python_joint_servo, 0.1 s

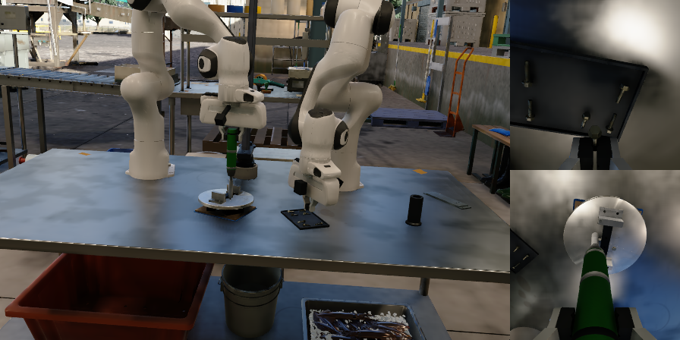R joints 73 -1 -28 134 0 47 60, 418 -8 1003, -1 0 -100, -26 -97 0, 30. L joints -8 18 21 149 -15 16 -29, 473 234 817, -1 -4 -100, 83 56 -3, 3. Camera 1883 150 1309, -96 -6 -27, -7 100 4
right.servo_j([1.269, -0.017, -0.492, 2.336, -0.004, 0.826, 1.039])
right.gripper.move(0.030)
left.servo_j([-0.144, 0.307, 0.368, 2.596, -0.266, 0.272, -0.508])
left.gripper.move(0.003)

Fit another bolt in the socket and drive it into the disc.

right.servo_j([1.268, -0.007, -0.491, 2.341, -0.001, 0.813, 1.039])
right.gripper.move(0.000)
left.servo_j([-0.291, 0.250, 0.563, 2.542, 0.030, 0.365, -0.554])
left.gripper.move(0.000)
